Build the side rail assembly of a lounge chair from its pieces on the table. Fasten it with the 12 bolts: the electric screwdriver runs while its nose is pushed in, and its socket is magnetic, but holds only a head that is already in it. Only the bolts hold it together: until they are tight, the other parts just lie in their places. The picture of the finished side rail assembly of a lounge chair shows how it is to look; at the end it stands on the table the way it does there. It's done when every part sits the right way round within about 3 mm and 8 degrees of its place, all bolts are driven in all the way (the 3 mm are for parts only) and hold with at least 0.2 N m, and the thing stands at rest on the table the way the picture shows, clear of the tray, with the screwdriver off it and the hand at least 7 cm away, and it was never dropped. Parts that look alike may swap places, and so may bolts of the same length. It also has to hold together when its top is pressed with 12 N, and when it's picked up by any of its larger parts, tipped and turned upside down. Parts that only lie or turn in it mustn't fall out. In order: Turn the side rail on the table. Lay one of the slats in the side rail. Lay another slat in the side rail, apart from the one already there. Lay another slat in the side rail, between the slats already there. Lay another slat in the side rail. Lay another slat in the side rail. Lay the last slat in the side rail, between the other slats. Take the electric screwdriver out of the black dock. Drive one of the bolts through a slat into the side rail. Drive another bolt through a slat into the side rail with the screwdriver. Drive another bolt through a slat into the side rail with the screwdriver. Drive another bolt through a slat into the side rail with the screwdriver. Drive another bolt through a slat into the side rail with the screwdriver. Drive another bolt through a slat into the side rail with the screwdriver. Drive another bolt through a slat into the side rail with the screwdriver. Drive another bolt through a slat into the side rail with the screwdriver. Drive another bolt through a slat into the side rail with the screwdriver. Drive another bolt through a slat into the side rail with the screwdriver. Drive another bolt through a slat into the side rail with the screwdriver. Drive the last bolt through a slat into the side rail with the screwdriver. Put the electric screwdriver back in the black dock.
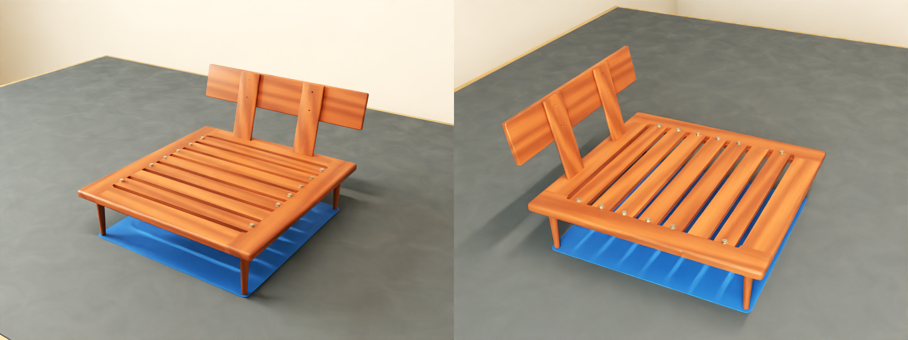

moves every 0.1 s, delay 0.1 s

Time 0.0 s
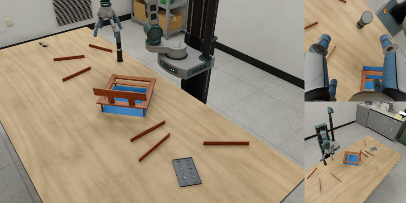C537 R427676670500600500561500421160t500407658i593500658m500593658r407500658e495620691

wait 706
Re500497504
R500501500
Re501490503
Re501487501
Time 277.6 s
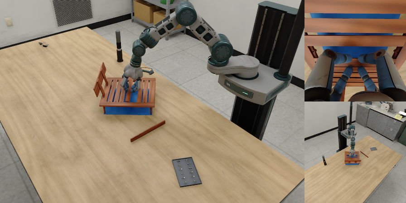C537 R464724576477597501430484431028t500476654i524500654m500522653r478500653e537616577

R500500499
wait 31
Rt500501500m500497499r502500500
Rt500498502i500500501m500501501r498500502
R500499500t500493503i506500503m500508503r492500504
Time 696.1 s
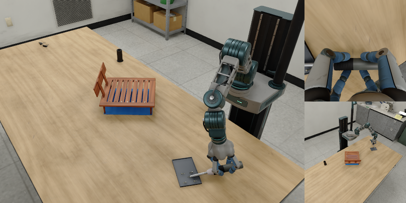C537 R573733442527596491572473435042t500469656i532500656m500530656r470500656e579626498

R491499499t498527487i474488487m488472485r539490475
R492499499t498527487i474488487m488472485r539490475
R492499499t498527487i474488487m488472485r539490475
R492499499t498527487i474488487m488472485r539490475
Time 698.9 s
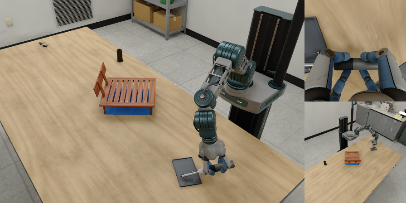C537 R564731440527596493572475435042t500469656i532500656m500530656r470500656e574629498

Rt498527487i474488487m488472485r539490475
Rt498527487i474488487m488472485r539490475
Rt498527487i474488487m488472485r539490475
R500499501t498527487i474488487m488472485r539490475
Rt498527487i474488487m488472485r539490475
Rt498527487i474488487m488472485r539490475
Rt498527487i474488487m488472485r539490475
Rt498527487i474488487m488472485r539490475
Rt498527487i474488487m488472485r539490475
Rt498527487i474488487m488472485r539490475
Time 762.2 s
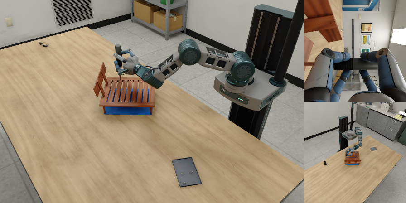C537 R450688602434499575554429546041t500469656i532500656m500530655r471500655e539647538

Rt498527487i473488487m488473486r539490475
Rt498527487i473488487m488473486r539490475
Rt498527487i473488487m488473486r539490475
Rt498527487i473488487m488473486r539490476
Rt498527487i473488487m488473486r539490476
Rt498527487i473488487m488473486r539490475
Rt498527487i473488487m488473486r539490475
Rt498527487i473488487m488473486r539490475
Rt498527487i473488487m488473486r539490475
Rt498527487i473488487m488473486r539490476
Rt498527487i473488487m488473486r539490476
Rt498527487i473488487m488473486r539490475
Rt498527487i473488487m488473486r539490475
Rt498527487i473488487m488473486r539490475
Rt498527487i473488487m488473486r539490475
Rt498527487i473488487m488473486r539490475
Rt498527487i473488487m488473486r539490475
Rt498527487i473488487m488473486r539490475
Rt498527487i473488487m488473486r539490476
Rt498527487i473488487m488473486r539490476
Rt498527487i473488487m488473486r539490475
Rt498527487i473488487m488473486r539490475
Rt498527487i473488487m488473486r539490475
Rt498527487i473488487m488473486r539490475
Rt498527487i473488487m488473486r539490475
Rt498527487i473488487m488473486r539490475
Rt498527487i473488487m488473486r539490475
R500499500t498527487i473488487m488473486r539490475
R500498500t498527487i473488487m488473486r539490475
Rt498527487i473488487m488473486r539490475
Rt498527487i473488487m488473486r539490475
Rt498527487i473488487m488473486r539490475
Rt498527487i473488487m488473486r539490475
Rt498527487i473488487m488473486r539490475
Rt498527487i473488487m488473486r539490475
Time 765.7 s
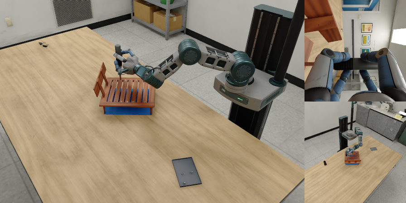C537 R450688602434499575553429547041t500469656i532500655m500530655r471500655e539646538

Rt498527487i473488487m488473486r539490475
R499499500t498527487i473488487m488473486r539490475
R500500499t498527487i473488487m488473486r539490475
Rt498527487i473488487m488473486r539490475
R501500501t498527487i473488487m488473486r539490475
R500500503t498527487i473488487m488473486r539490475
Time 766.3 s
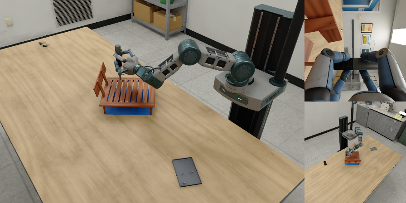C537 R450688602433499575554429546041t500469656i532500655m500530655r471500655e539647538

R498500501t498527487i473488487m488473486r539490475
R498500499t498527487i473488487m488473486r539490475
R501500499t498527487i473488487m488473486r539490475
R503500501t498527487i473488487m488473486r539490475
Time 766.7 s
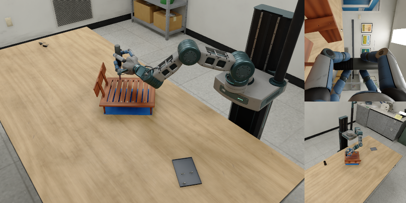C537 R450688602434499575553429546041t500469656i532500656m500530655r471500655e539647538

R500500502t498527487i473488487m488473486r539490475
R498499502t498527487i473488487m488473486r539490475
R499499500t498527487i473488487m488473486r539490476
Rt498527487i473488487m488473486r539490476
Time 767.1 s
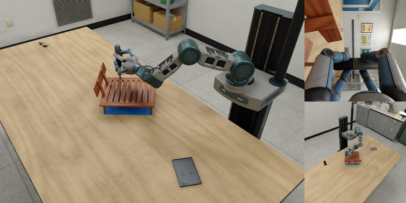C537 R449688603434499575553429547041t500469656i532500656m500530655r471500656e539647538

Rt498527487i473488487m488473486r539490476
Rt498527487i473488487m488473486r539490475
Rt498527487i473488487m488473486r539490475
R500499499t498527487i473488487m488473486r539490475
Rt498527487i473488487m488473486r539490476
Rt498527487i473488487m488473486r539490476
Rt498527487i473488487m488473486r539490475
Rt498527487i473488487m488473486r539490475
Rt498527487i473488487m488473486r539490475
Rt498527487i473488487m488473486r539490476
Rt498527487i473488487m488473486r539490476
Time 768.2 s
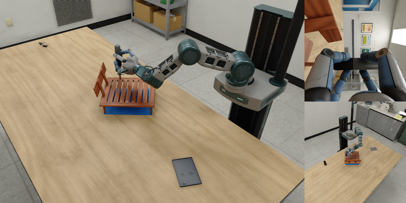C537 R449688602434499575553429546041t500469656i532500656m500530655r471500656e539647538

Rt498527487i473488487m488473486r539490475
Rt498527487i473488487m488473486r539490475
Rt498527487i473488487m488473486r539490475
Rt498527487i473488487m488473486r539490476
Rt498527487i473488487m488473486r539490476
Rt498527487i473488487m488473486r539490475
Rt498527487i473488487m488473486r539490475
Rt498527487i473488487m488473486r539490475
Rt498527487i473488487m488473486r539490476
Rt498527487i473488487m488473486r539490476
Rt498527487i473488487m488473486r539490475
Rt498527487i473488487m488473486r539490475
Rt498527487i473488487m488473486r539490475
Rt498527487i473488487m488473486r539490476
Rt498527487i473488487m488473486r539490476
Rt498527487i473488487m488473486r539490475
R500498500t498527487i473488487m488473486r539490475
R500497501t498527487i473488487m488473486r539490475
R502498501t498527487i473488487m488473486r539490476
R502500501t498527487i473488487m488473486r539490476
R499500500t498527487i473488487m488473486r539490475
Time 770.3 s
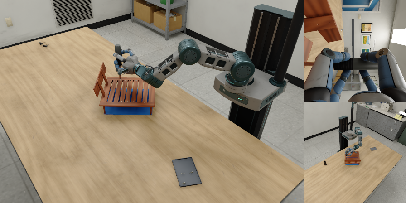C537 R450688602433499575553429547041t500469656i532500656m500530655r471500656e539646538

R496499500t498527487i473488487m488473486r539490475
R499499499t498527487i473488487m488473486r539490475
R503500498t498527487i473488487m488473486r539490476
R503501500t498527487i473488487m488473486r539490476
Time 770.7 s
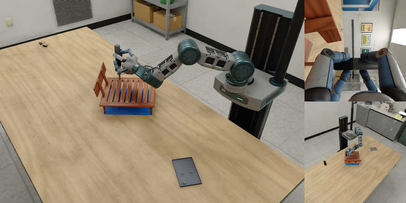C537 R449688602433499575554430547041t500469656i532500656m500530655r471500655e539647538

R500500503t498527487i473488487m488473486r539490475
R498500501t498527487i473488487m488473486r539490475
R498500497t498527487i473488487m488473486r539490476
R500500497t498527487i473488487m488473486r539490476
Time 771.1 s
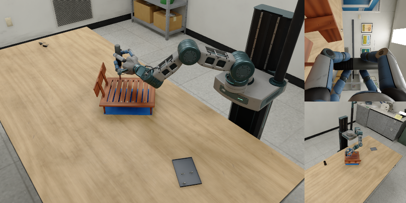C537 R449688602434499575553429546041t500469656i532500656m500530655r471500656e539647538

R501500500t498527487i473488487m488473486r539490475
Rt498527487i473488487m488473486r539490475
Rt498527487i473488487m488473486r539490475
R500499500t498527487i473488487m488473486r539490476
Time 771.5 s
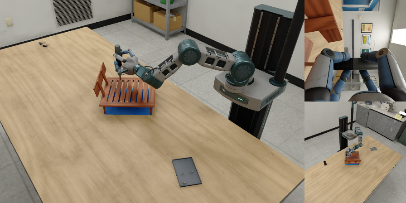C537 R450688602434499575553429546041t500469656i532500656m500530655r471500656e539647538

Rt498527487i473488487m488473486r539490476
Rt498527487i473488487m488473486r539490475
Rt498527487i473488487m488473486r539490475
Rt498527487i473488487m488473486r539490475
Rt498527487i473488487m488473486r539490475
Rt498527487i473488487m488473486r539490476
Rt498527487i473488487m488473486r539490476
Rt498527487i473488487m488473486r539490475
Rt498527487i473488487m488473486r539490475
Rt498527487i473488487m488473486r539490475
Rt498527487i473488487m488473486r539490476
Rt498527487i473488487m488473486r539490476
Rt498527487i473488487m488473486r539490475
Rt498527487i473488487m488473486r539490475
Rt498527487i473488487m488473486r539490475
Rt498527487i473488487m488473486r539490475
Rt498527487i473488487m488473486r539490476
Rt498527487i473488487m488473486r539490476
Rt498527487i473488487m488473486r539490475
Rt498527487i473488487m488473486r539490475
Rt498527487i473488487m488473486r539490475
Rt498527487i473488487m488473486r539490475
Rt498527487i473488487m488473486r539490476
Rt498527487i473488487m488473486r539490476
R500499500t498527487i473488487m488473486r539490475
R500498500t498527487i473488487m488473486r539490475
R500498501t498527487i473488487m488473486r539490475
R500499502t498527487i473488487m488473486r539490476
R500500501t498527487i473488487m488473486r539490476
R500500499t498527487i473488487m488473486r539490475
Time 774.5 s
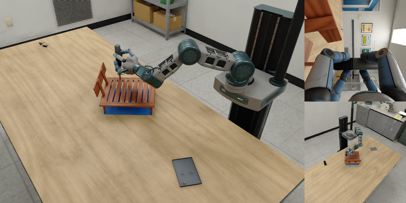C537 R449688602433499575553429546041t500469656i532500656m500530655r471500656e539647538

Rt498527487i473488487m488473486r539490475
R502500501t498527487i473488487m488473486r539490475
R501500501t498527487i473488487m488473486r539490476
R499500500t498527487i473488487m488473486r539490476
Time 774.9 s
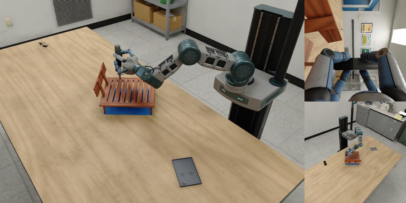C537 R450688602433499575553429546041t500469656i532500656m500530655r471500655e539647538

R499500498t498527487i473488487m488473486r539490476
R502500499t498527487i473488487m488473486r539490475
Rt498527487i473488487m488473486r539490475
Rt498527487i473488487m488473486r539490475
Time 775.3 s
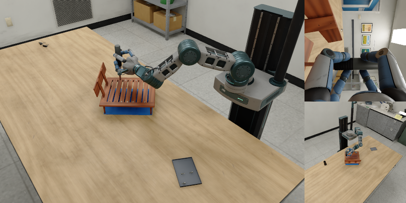C537 R450688602433499575553429546041t500469656i532500656m500530655r471500656e539647538

R499500500t498527487i473488487m488473486r539490475
Rt498527487i473488487m488473486r539490476
R500499499t498527487i473488487m488473486r539490476
Rt498527487i473488487m488473486r539490475
R500499500t498527487i473488487m488473486r539490475
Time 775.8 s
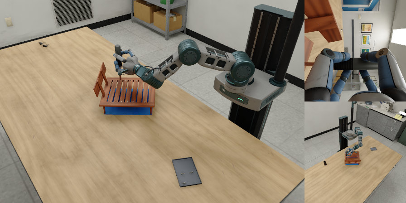C537 R450688602434499575553429546041t500469656i532500656m500530655r471500656e539647538

Rt498527487i473488487m488473486r539490475
Rt498527487i473488487m488473486r539490475
Rt498527487i473488487m488473486r539490475
Rt498527487i473488487m488473486r539490475
Rt498527487i473488487m488473486r539490475
Rt498527487i473488487m488473486r539490475
Rt498527487i473488487m488473486r539490475
Rt498527487i473488487m488473486r539490475
Rt498527487i473488487m488473486r539490475
Rt498527487i473488487m488473486r539490475
Rt498527487i473488487m488473486r539490475
Rt498527487i473488487m488473486r539490475
Rt498527487i473488487m488473486r539490475
Rt498527487i473488487m488473486r539490475
Rt498527487i473488487m488473486r539490475
Rt498527487i473488487m488473486r539490475
Rt498527487i473488487m488473486r539490475
Rt498527487i473488487m488473486r539490475
Rt498527487i473488487m488473486r539490475
Rt498527487i473488487m488473486r539490475
Rt498527487i473488487m488473486r539490475
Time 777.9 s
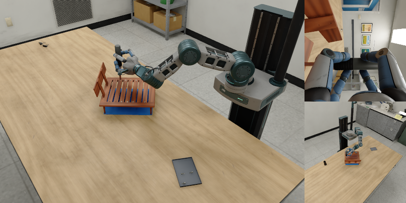C537 R450688602434499575553429546041t500469656i532500656m500530655r471500656e539647538

Rt498527487i473488487m488473486r539490475
Rt498527487i473488487m488473486r539490475
R500501500t498527487i473488487m488473486r539490475
R500503500t498527487i473488487m488473486r539490475
R500505500t498527487i473488487m488473486r539490475
R500507500t498527487i473488487m488473486r539490476
Rt498527487i473488487m488473486r539490476
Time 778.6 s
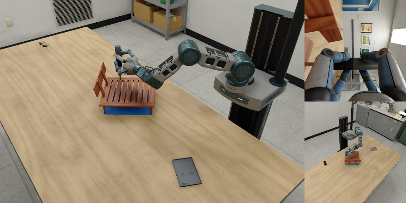C537 R450689602434498575554429546041t500469656i532500656m500530655r471500656e538648538

R500504500t498527487i473488487m488473486r539490475
Rt498527487i473488487m488473486r539490475
R500505500t498527487i473488487m488473486r539490475
Rt498527487i473488487m488473486r539490476
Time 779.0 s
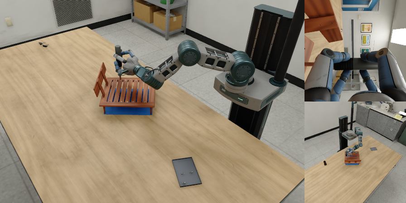C537 R450689602434498575554429546041t500469656i532500656m500530655r471500655e538648538

Rt498527487i473488487m488473486r539490476
Rt498527487i473488487m488473486r539490475
Rt498527487i473488487m488473486r539490475
R499505500t498527487i473488487m488473486r539490475
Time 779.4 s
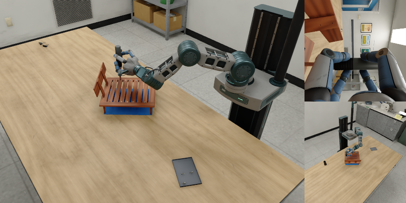C537 R450689602434498575554429546041t500469656i532500656m500530655r471500655e538648538

Rt498527487i473488487m488473486r539490476
R500505500t498527487i473488487m488473486r539490476
Rt498527487i473488487m488473486r539490475
Rt498527487i473488487m488473486r539490475
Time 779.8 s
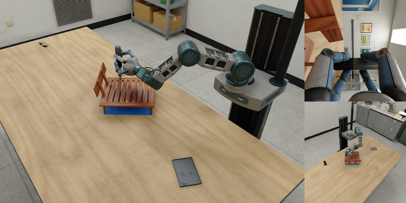C537 R450690602434498575554429546041t500469656i532500656m500530655r471500656e538648538

Rt498527487i473488487m488473486r539490475
R499505500t498527487i473488487m488473486r539490476
Rt498527487i473488487m488473486r539490476
R500505500t498527487i473488487m488473486r539490475
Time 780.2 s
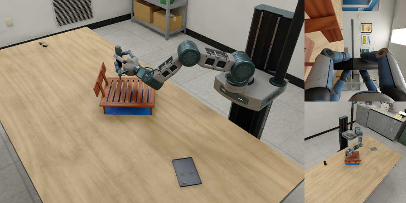C537 R450690602434498575554429546041t500469656i532500656m500530655r471500656e538648538

R500505500t498527487i473488487m488473486r539490475
Rt498527487i473488487m488473486r539490475
Rt498527487i473488487m488473486r539490476
R500505500t498527487i473488487m488473486r539490476
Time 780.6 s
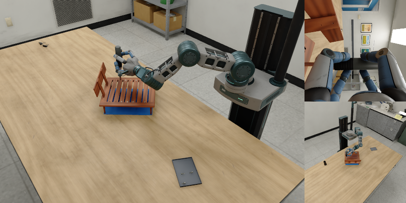C537 R450690602434498575554429546041t500469656i532500656m500530655r471500655e538649538

R500506500t498527487i473488487m488473486r539490475
Rt498527487i473488487m488473486r539490475
R499505500t498527487i473488487m488473486r539490475
Rt498527487i473488487m488473486r539490476
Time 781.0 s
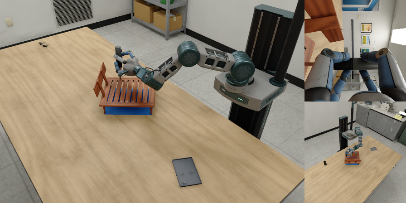C537 R450690602434498575554429546041t500469656i532500656m500530655r471500655e538649538

Rt498527487i473488487m488473486r539490476
R500506500t498527487i473488487m488473486r539490475
Rt498527487i473488487m488473486r539490475
R500505500t498527487i473488487m488473486r539490475
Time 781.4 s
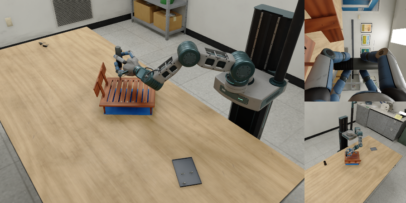C537 R450690602434498575554429546041t500469656i532500656m500530655r471500655e538649538

Rt498527487i473488487m488473486r539490476
Rt498527487i473488487m488473486r539490476
R499506500t498527487i473488487m488473486r539490475
Rt498526488i474488488m488472486r539490475
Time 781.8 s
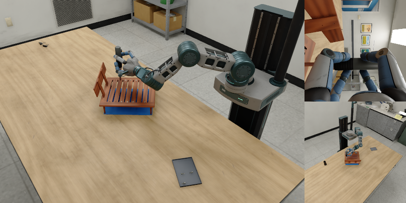C537 R450690602433498574554429546041t500470656i532500655m500530656r470500656e538649538

Rt498526487i473488487m488473486r539490475
R500505500t498526487i473488487m488473486r539490475
Rt498526487i473488487m488473486r539490475
Rt498526487i473488487m488473486r539490475
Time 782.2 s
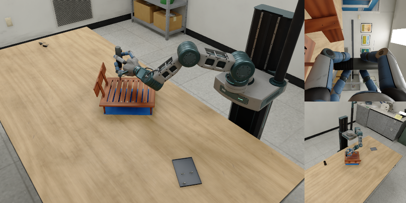C537 R450691602434498575554429546041t500469656i532500656m500530656r470500656e538649538

Rt498526487i473488487m488473486r539490475
Rt498526487i473488487m488473486r539490475
Rt498526488i473488487m488473486r539490475e496499500
Rt498526488i473488487m488473486r539490475
Rt498526487i473488487m488473486r539490475
Rt498526487i473488487m488473486r539490475
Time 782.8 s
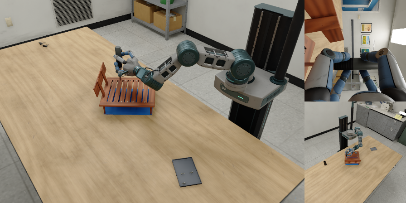C537 R450691602434498575554429546041t500469656i532500656m500530656r470500656e537648538

Rt498526487i473488487m488473486r539490475
Rt498526488i473488487m488473486r539490475
Rt498526488i473488487m488473486r539490475
Rt498526488i473488487m488473486r539490475
Rt498526487i473488487m488473486r539490475
Rt498526487i473488487m488473486r539490475
R500503500t498526488i473488487m488473486r539490475
R500500500t498526488i473488487m488473486r539490475
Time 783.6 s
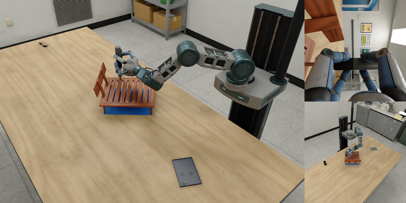C537 R450690602434498575554429546041t500469656i532500656m500530656r470500656e537649538

R500499500t498526488i473488487m488473486r539490475
R500498501t498526487i473488487m488473486r539490475
R500498501t498526487i473488487m488473486r539490475
R500497500t498527487i473488487m488473486r539490475
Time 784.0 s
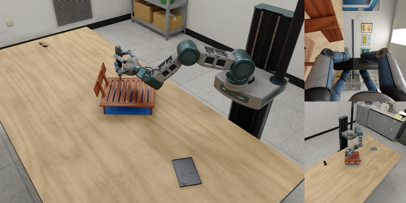C537 R450690602433499575553429546042t500469656i532500656m500530656r470500656e538647538

R500495500t498527487i473488487m488473486r539490475
R500492500t498527487i474488487m488473486r539490475
R500491500t498526487i473488487m488473486r539490475
R500493500t498526487i473488487m488473486r539490475
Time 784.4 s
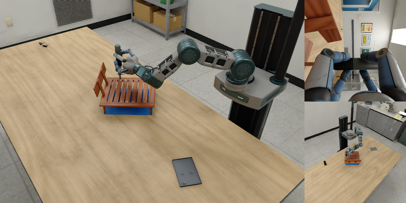C537 R450687602433499575554429547041t500469656i532500656m500530656r470500656e538645538

Rt498526487i473488487m488473486r539490475
Rt498527487i473488487m488473486r539490475
Rt498527487i473488487m488473486r539490475
Rt498526487i473488487m488473486r539490475
Rt498526487i473488487m488473486r539490475
Rt498526487i473488487m488473486r539490475
Rt498526487i474488487m488473486r539490475
Rt498526487i474488487m488473486r539490475
Rt498526487i473488487m488473486r539490475
Rt498526487i473488487m488473486r539490475
Rt498526487i473488487m488473486r539490475
Rt498526487i474488487m488473486r539490475
Rt498526487i474488487m488473486r539490475
Rt498526487i474488487m488473486r539490475
Rt498526487i473488487m488473486r539490475
Rt498526487i473488487m488473486r539490475
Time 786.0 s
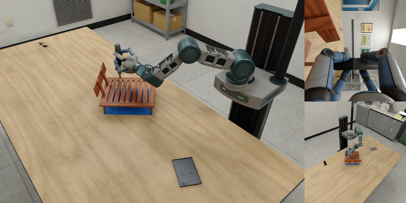C537 R450686602434499575553429547042t500469656i532500656m500530656r470500656e538645538

Rt498526487i474488487m488473486r539490475
Rt498526487i474488487m488473486r539490475
Rt498526487i474488487m488473486r539490475
Rt498526487i474488487m488473486r539490475
Rt498526487i474488487m488473486r539490475
Rt498526487i474488487m488473486r539490475
Rt498526488i474488488m488473486r539490475
Rt498526488i474488488m488473486r539490475
Rt498526487i474488487m488473486r539490475
Rt498526487i473488487m488473486r539490475
Rt498526487i474488487m488473486r539490475
Rt498526488i474488488m488473486r539490475
Rt499526488i474488488m488473486r539490475
Rt498526488i474488488m488473486r539490475
Rt498526487i474488487m488473486r539490475
Rt498526487i474488487m488473486r539490475
Rt498526488i474488488m488473486r539490475
Rt499526488i474488488m488473486r539490475
Rt498526488i474488488m488473486r539490475
Rt498526487i474488487m488473486r539490475
Rt498526487i474488487m488473486r539490475
Rt498526488i474488488m488473486r539490475
Rt499526488i474488488m488473486r539490475
Rt498526488i474488488m488473486r539490475
Rt498526488i474488488m488473486r539490475
Rt498526488i474488488m488473486r539490475
Rt498526487i474488487m488473485r539490474
Rt498526487i474488487m488473486r539490475
Rt499526487i474488487m488473486r539490475
Rt499526487i474488487m488473486r539490475
